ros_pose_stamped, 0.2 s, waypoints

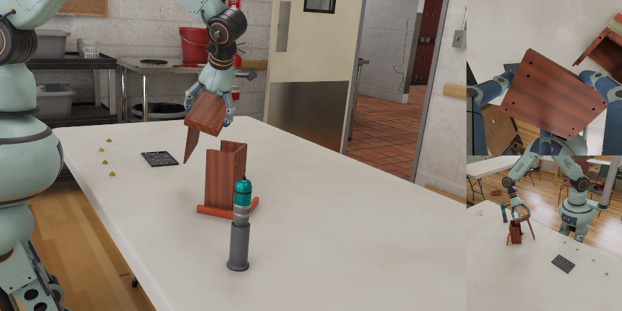R 472 -194 254, 14 48 -87, -69 -57 -43, 100, tips 0 -53 147, 51 31 146, -52 33 147. Base. Camera -101 -1245 494, 50 81 -29, 86 -51 6
pose: {position: {x: 0.4716, y: -0.1936, z: 0.2541}, orientation: {x: -0.887, y: 0.382, z: 0.030, w: 0.258}}
gripper: {position: 0.1004}
thumb: {thumb_x: 0.0000, thumb_y: -0.0529, thumb_z: 0.1472}
index: {index_x: 0.0513, index_y: 0.0310, index_z: 0.1465}
middle: {middle_x: -0.0523, middle_y: 0.0328, middle_z: 0.1465}
base: {forward: 0.0000, left: 0.0000, turn_left: 0.000}

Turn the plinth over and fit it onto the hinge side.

pose: {position: {x: 0.4697, y: -0.1935, z: 0.2462}, orientation: {x: -0.899, y: 0.396, z: 0.034, w: 0.182}}
gripper: {position: 0.0854}
thumb: {thumb_x: -0.0010, thumb_y: -0.0393, thumb_z: 0.1461}
index: {index_x: 0.0038, index_y: 0.0159, index_z: 0.1356}
middle: {middle_x: -0.0047, middle_y: 0.0192, middle_z: 0.1365}
base: {forward: 0.0000, left: -0.0002, turn_left: 0.000}
